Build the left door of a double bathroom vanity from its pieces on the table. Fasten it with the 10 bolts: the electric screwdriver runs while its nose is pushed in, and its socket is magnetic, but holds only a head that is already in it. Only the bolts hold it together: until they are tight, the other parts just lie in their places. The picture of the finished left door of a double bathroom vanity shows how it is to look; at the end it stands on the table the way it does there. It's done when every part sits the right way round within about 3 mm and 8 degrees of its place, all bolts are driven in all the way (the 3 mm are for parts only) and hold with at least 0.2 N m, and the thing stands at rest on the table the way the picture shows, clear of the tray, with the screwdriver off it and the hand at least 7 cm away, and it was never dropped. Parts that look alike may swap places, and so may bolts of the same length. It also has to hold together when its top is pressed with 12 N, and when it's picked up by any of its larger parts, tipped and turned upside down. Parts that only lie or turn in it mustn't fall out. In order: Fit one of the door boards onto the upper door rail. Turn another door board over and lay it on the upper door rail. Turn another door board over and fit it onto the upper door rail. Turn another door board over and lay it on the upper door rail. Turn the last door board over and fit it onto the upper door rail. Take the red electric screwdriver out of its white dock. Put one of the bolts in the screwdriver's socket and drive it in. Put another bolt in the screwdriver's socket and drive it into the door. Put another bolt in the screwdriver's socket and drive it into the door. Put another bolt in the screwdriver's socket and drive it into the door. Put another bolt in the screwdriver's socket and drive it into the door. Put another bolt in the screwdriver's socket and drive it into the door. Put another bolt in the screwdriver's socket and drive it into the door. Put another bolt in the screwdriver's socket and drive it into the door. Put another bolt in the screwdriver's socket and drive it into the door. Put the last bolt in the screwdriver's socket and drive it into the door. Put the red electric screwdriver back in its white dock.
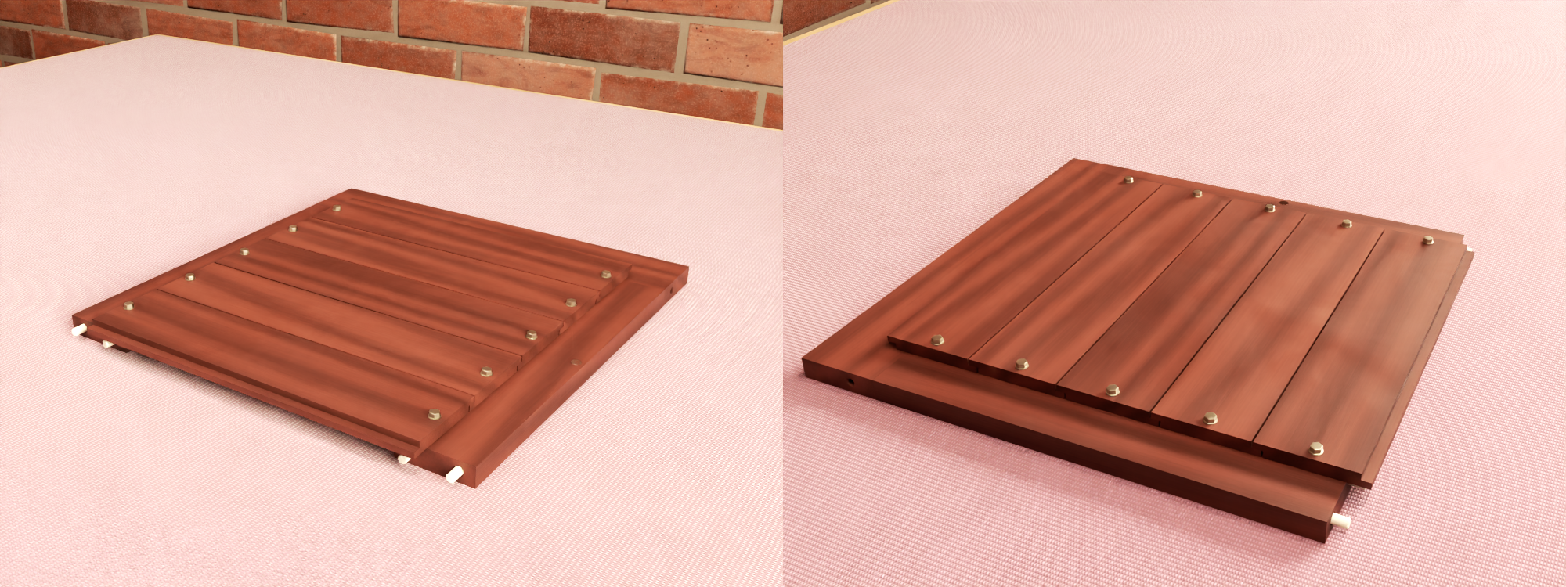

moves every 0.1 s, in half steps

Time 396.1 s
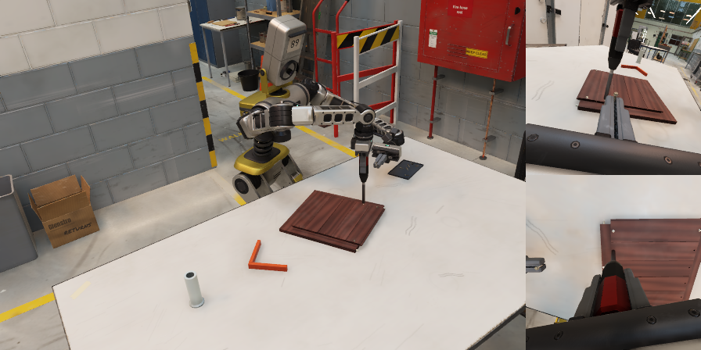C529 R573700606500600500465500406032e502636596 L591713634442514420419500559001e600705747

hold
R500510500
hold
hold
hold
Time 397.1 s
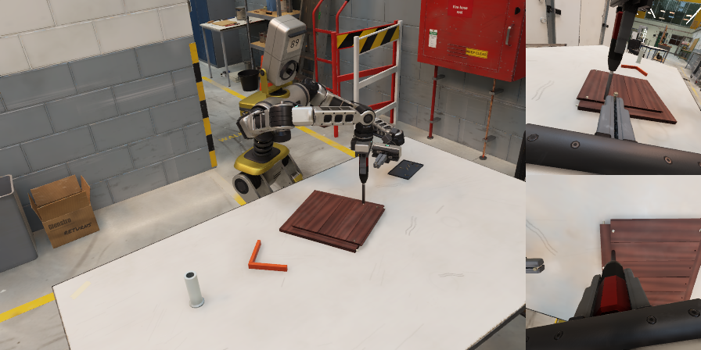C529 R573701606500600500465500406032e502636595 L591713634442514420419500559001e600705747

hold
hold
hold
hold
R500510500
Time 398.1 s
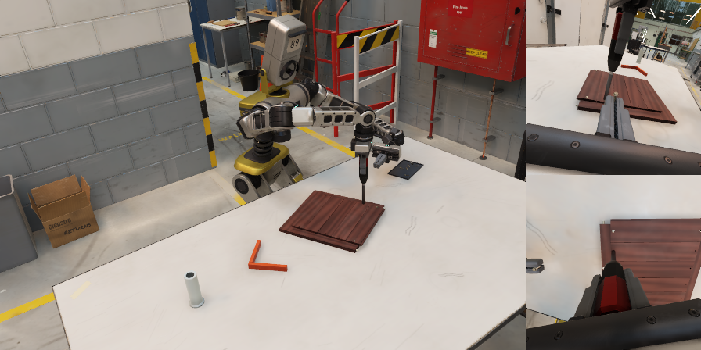C529 R573701606500600500465500406032e502636595 L591713634442514420419500559001e600705747

R501510499
hold
hold
R500510500
hold
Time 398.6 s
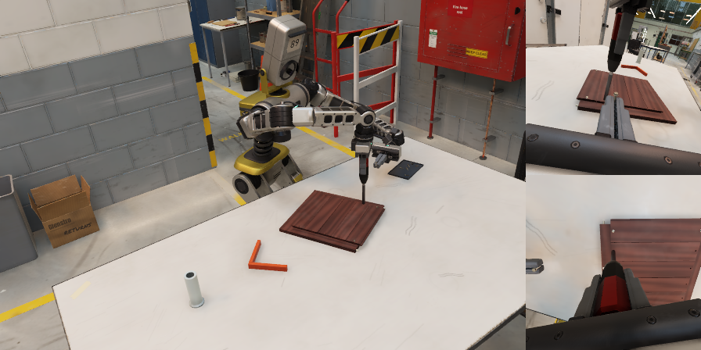C529 R573702606500600500465500406032e502636595 L591713634442514420419500559001e600705747

hold
hold
hold
R499510499
hold
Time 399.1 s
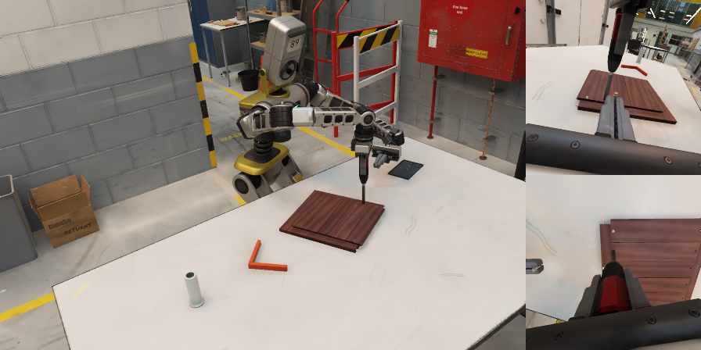C529 R573702606500600500465500406032e502636595 L591713634442514420419500559001e600705747

hold
R500510500
hold
hold
hold
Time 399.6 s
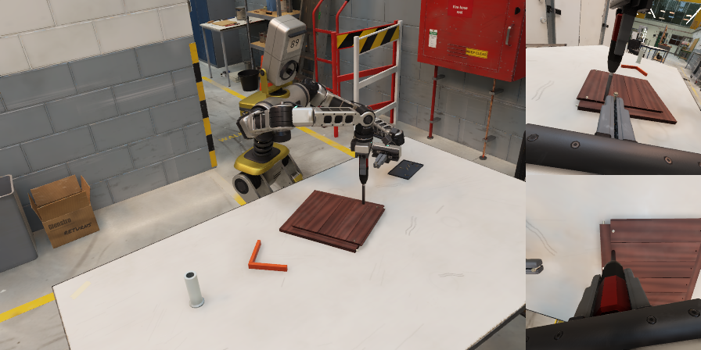C529 R573702606500600500465500406032e502636595 L591713634442514420419500559001e600705747

R500510497
hold
hold
hold
hold
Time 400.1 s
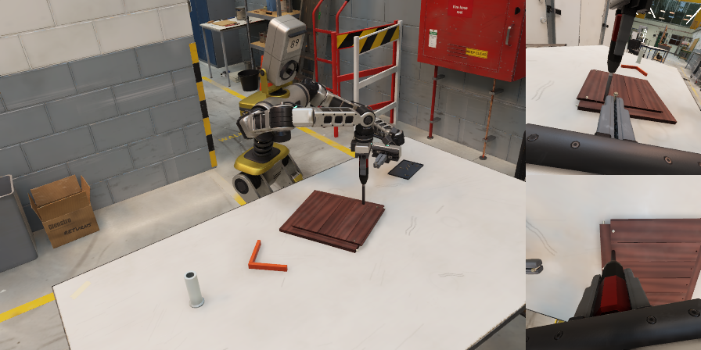C529 R573702606500600500465500406032e502636595 L591713634442514420419500559001e600705747

hold
hold
hold
hold
R500508500500504500500
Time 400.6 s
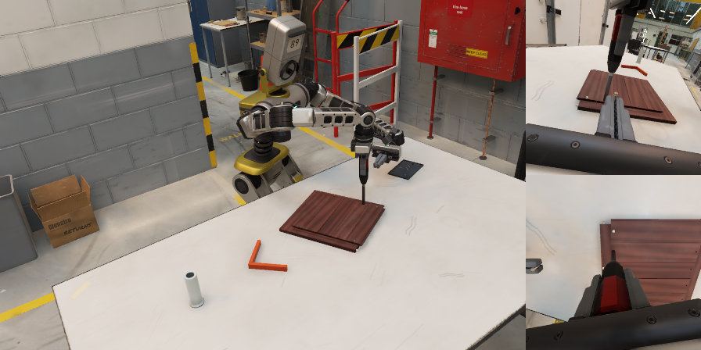C529 R573702606500600500466500406032e502636595 L591713634442514420419500559001e600705747

R500506500
R500500500
R501496499
hold
hold
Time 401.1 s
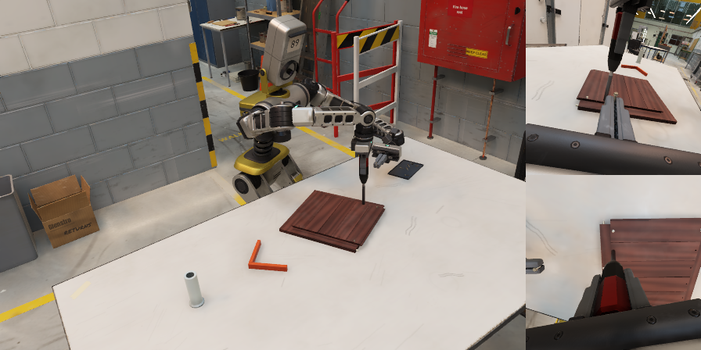C529 R573701606500600500465500406032e502636595 L591714634442514420419500559001e600705747

R500502500
hold
hold
hold
R500502500500494500500
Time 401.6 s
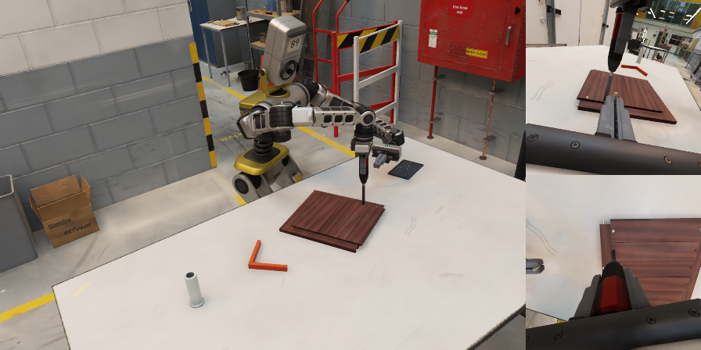C529 R573701606500600500465500406032e502636595 L591713634442514420419500559001e600705747

R500500500500490500500
R500496500
R501492499500498500500
R501490499
R500490500
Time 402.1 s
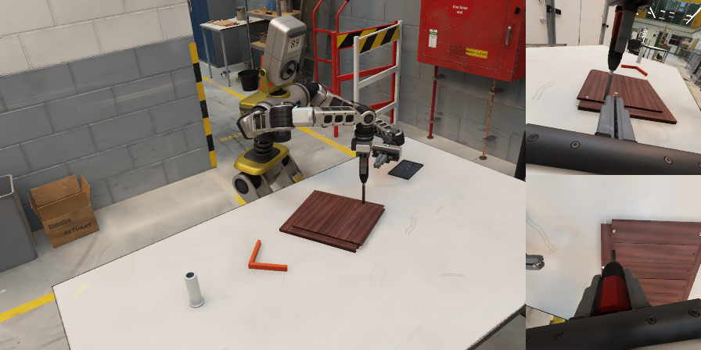C529 R573700606500600500469500405032e502636595 L591714634442514420419500559001e600705747

hold
hold
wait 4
R500492500
R500486500
R503472506
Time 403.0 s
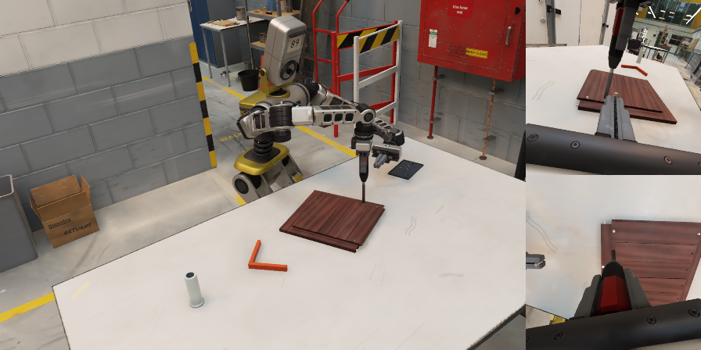C529 R573699606500600500469500405032e502636596 L591714634442514420419500559001e600705747

R509460511e506478511
R515444519
R520434531500502500500
R526426542500504500500
R531422552500504500500
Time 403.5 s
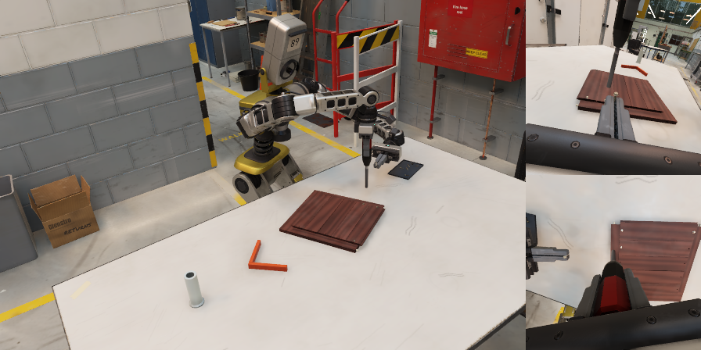C529 R578684612500600500468500405032e506629601 L591714634442514420419500559001e599704747

R532426556500504500500
R534432554
R532446553500502500500
R532464553500502500500
R529486547
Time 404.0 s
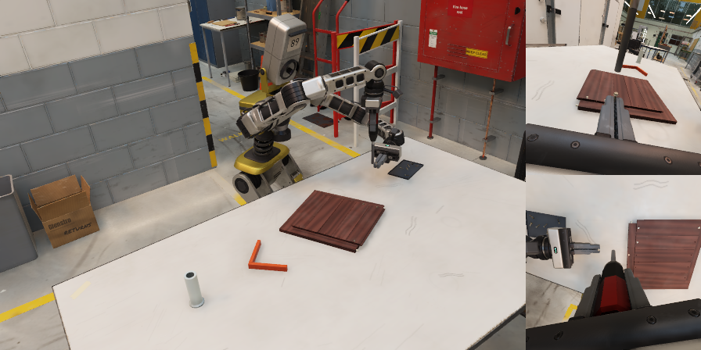C529 R587668627499600500465500406032e517624614 L591714634442514420419500559001e599704747

R526506539
R520514531
R513512524
R507508513
R502506504 L500498500
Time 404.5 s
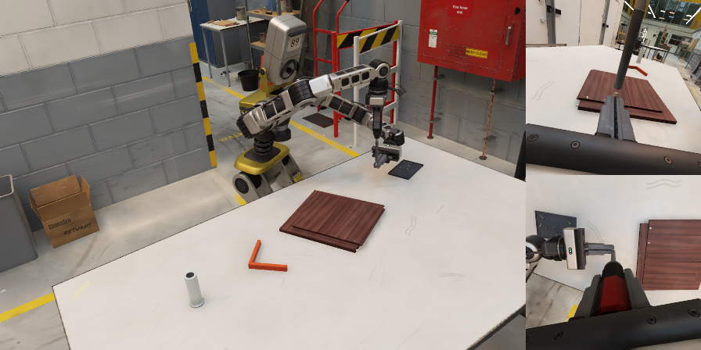C529 R592671635500600500465500406032e522625619 L591714634442514420419500559001e599704747

hold
hold
R500498500
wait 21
R500500500
R500504500
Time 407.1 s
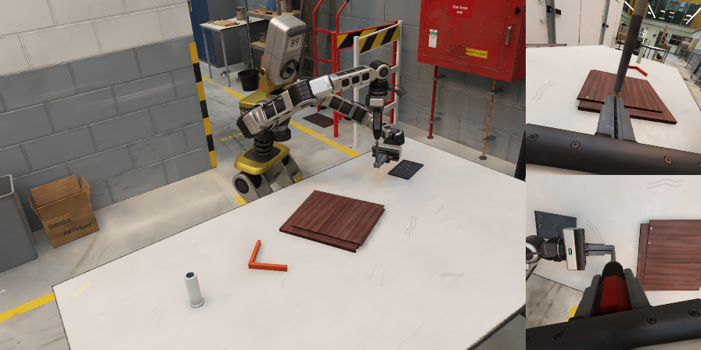C529 R592671635500600500465500406032e522625619 L591713634442514420419500559001e600704747

R499504499e496496502
R499502499
R499500501
hold
R500500503
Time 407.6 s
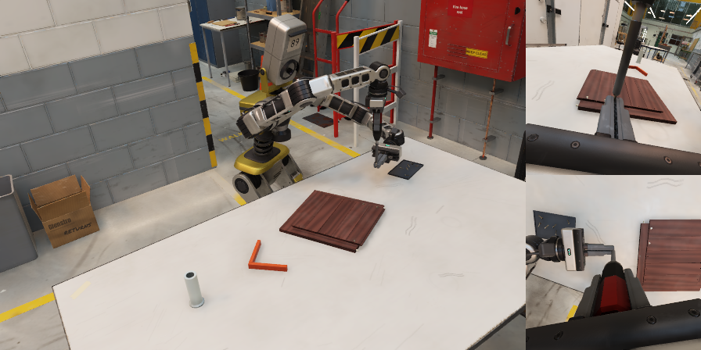C529 R592672635500600500465500406032e522625619 L591713634442514420419500559001e600704747

R501500501
hold
R500500497
R499502499
R499506499
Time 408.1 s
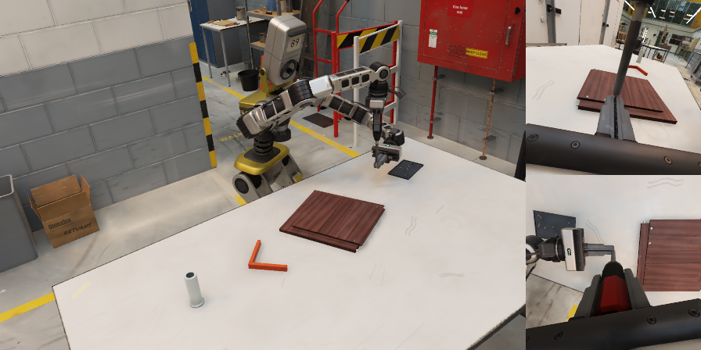C529 R592673635500600500465500406032e522625619 L591714634442514420419500559001e600704747

R500510500
R500512500
R500512500
R500514500 L500494500499500501500
R500514500
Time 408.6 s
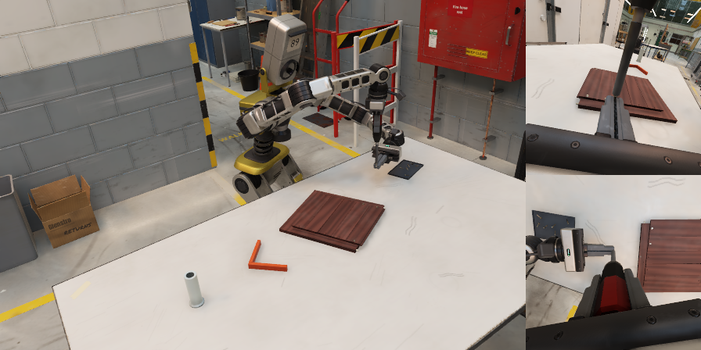C529 R592674635500600500465500406032e522626618 L591714634442515420419500559001e600704747

R501512501
hold
hold
R500502500
R499494499
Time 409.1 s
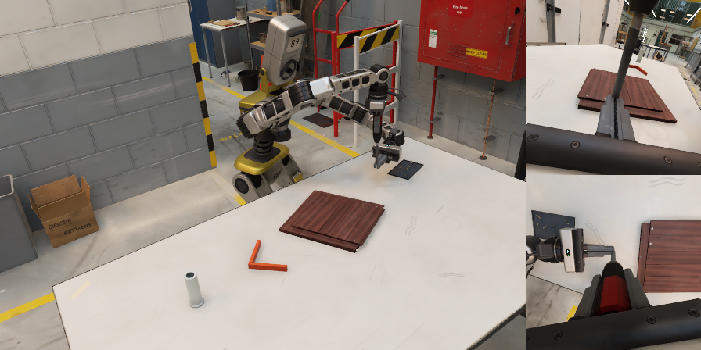C529 R592674635499600500465500406032e522626619 L591714634442514420419500559001e600704747

R499492499
R499496499
hold
hold
hold
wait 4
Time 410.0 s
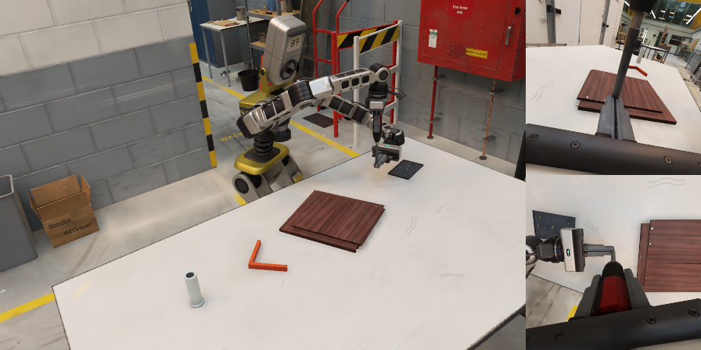C529 R592674635500600501465500406032e522626618 L591713634442514420419500559001e600704747

L499500501500500500514
L500500500500500500511
L500500500
hold
L500500503
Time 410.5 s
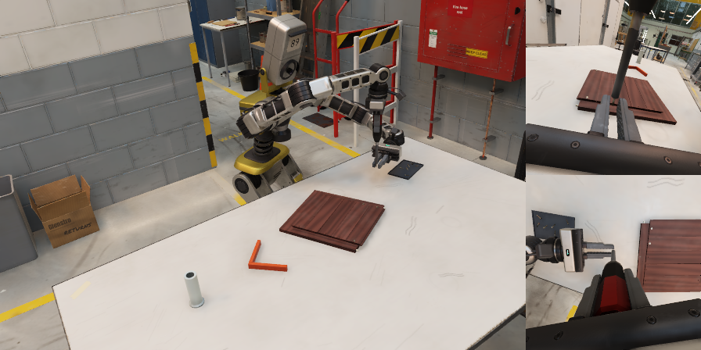C529 R592674634499600500465500406032e522626618 L591713634442514420419500559012e600704747

R499496499 L503500506
R494498492 L509500511504500498500
R482500475 L522504521513498498500
R471506455 L533508529524496495500
R458510434 L542512537539494493500
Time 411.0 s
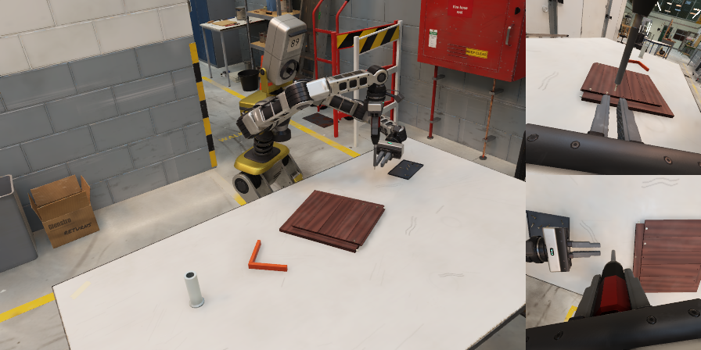C529 R588675629500600500465500406032e518625614 L596714639443523421418496557012e602700750

R447516422 L549516544552490492500
R443518415 L553522548559486487500
R443520412e438508449 L555524550562484487500e526422508
R444522411 L558526552563480486500
R446520412 L561528555560478483500
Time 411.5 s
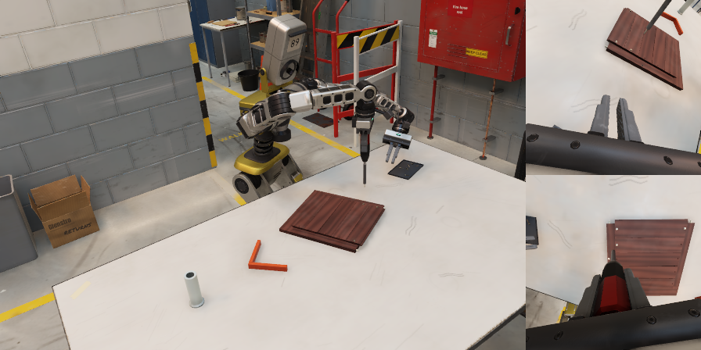C529 R573680606500600500465500406032e501628599 L610720652459568439410479538012e609681753

R446518412 L559532557559476482500
R446516415 L559534557559474479500
R444514414 L559532557558472478500
R446514412e449516478 L558530555553470476500
R446516412 L552526547546474475500
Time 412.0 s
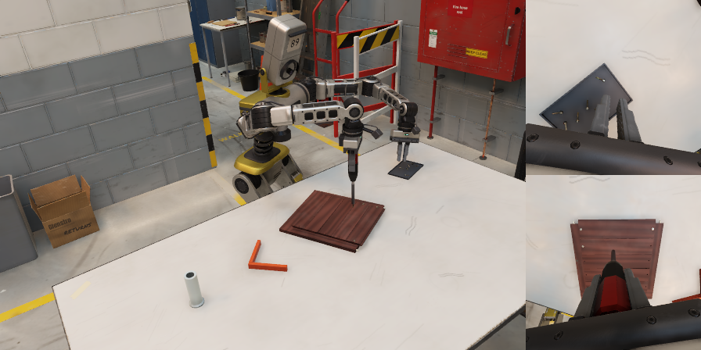C529 R557686582500600501465500406032e486633590 L627729667487596477401487503012e611670748

R446516412 L542522537538478478500
R446520415 L527514523525484485500
R452520423 L516508512514492491500
R463522443 L507504507507496496500
R478522462 L501502501503500500496
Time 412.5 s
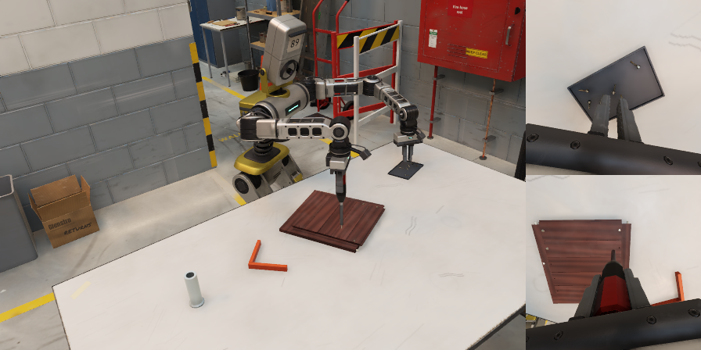C529 R544692561500600501465500406032e477640586 L634732673501600498401501488012e611667742

R488520480
R496516493e496500499
R500510500
R500506503
hold
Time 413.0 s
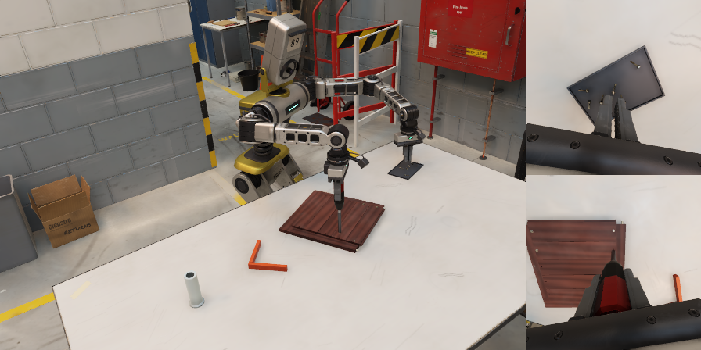C529 R542696558499600500465500406032e476641586 L634733673501600498401501489006e611667742

hold
R500496500
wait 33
R500498500
R500502497 L500508497
R501506496 L500520492
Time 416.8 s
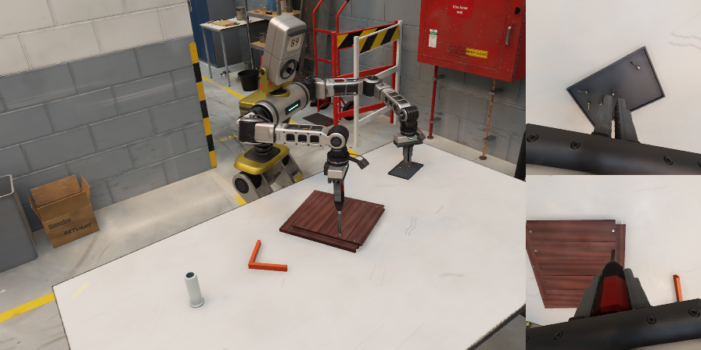C529 R542697558500600500465500406032e476641585 L634734673501600498401501489006e611667742

R499506499 L500530486500498500500
R494502503 L500534483
R499500504 L498530487
R504500501 L501520496
R503500500 L501514499
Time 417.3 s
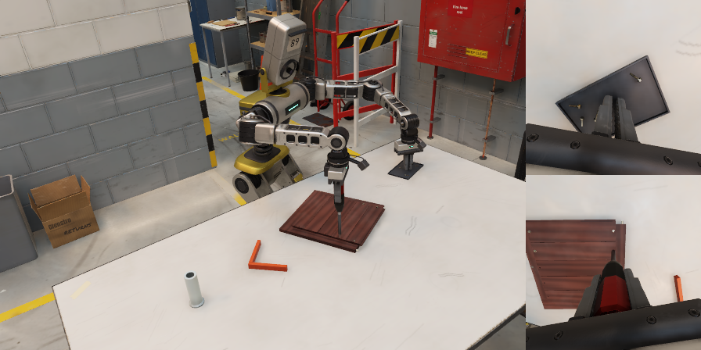C529 R542698558499600500465500406032e476642585 L634741670501600498401500488006e610671738

R497498497 L500510500
R497496500 L500506500
R500498506 L501506501
R503498503
R503498497 L500502500499500501494
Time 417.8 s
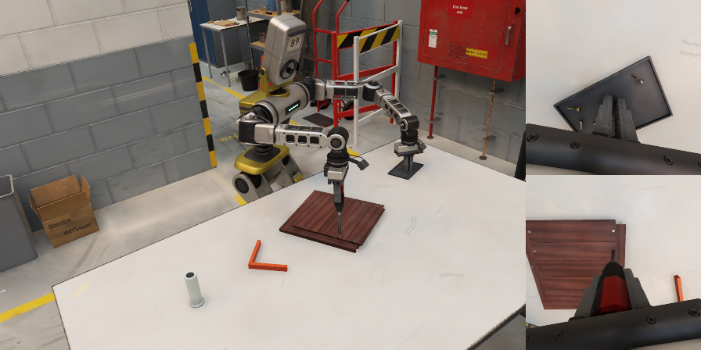C529 R542698558499600500465500406032e475642585 L634742670501600498401500488006e610672737

R499498499
R496498502
R499498501
R504498501
R503498500
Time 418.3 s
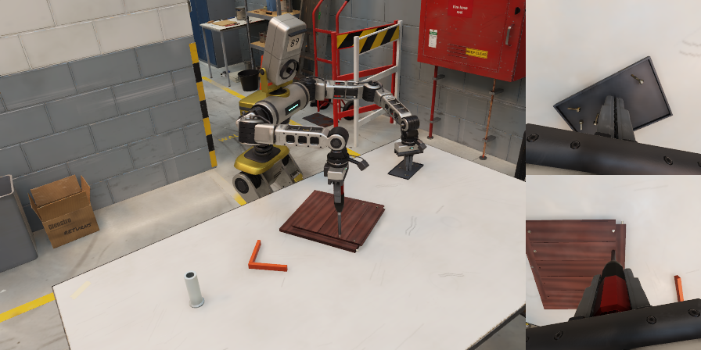C529 R542698558499600500465500406032e476642585 L634742670500600498401500488001e610672737

R497498497
hold
R500500500
hold
hold
